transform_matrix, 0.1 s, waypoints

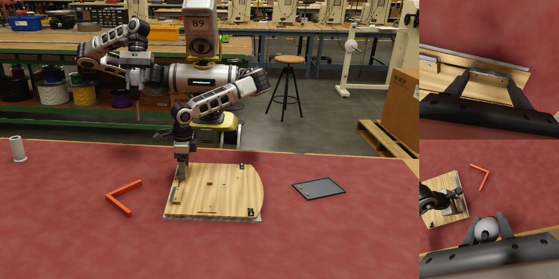R 398 -189 294, 44 0 -90, 0 -100 0, 33. L 501 0 35, 1 1 -100, -100 -8 -1, 79. Base. Camera 1506 226 628, -90 -12 -42, -14 99 0
right matrix: 0.900 0.002 0.436 0.398 0.003 -1.000 -0.002 -0.189 0.436 0.003 -0.900 0.294; gripper: 0.033
left matrix: 0.083 -0.997 0.005 0.501 -0.997 -0.083 0.008 0.000 -0.007 -0.006 -1.000 0.035; gripper: 0.079
base: 0.000 0.000 0.000

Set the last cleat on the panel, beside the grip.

right matrix: 0.900 -0.013 0.435 0.398 -0.010 -1.000 -0.009 -0.189 0.435 0.004 -0.900 0.295; gripper: 0.023
left matrix: 0.074 -0.997 0.000 0.501 -0.997 -0.074 0.007 0.001 -0.007 0.000 -1.000 0.033; gripper: 0.069
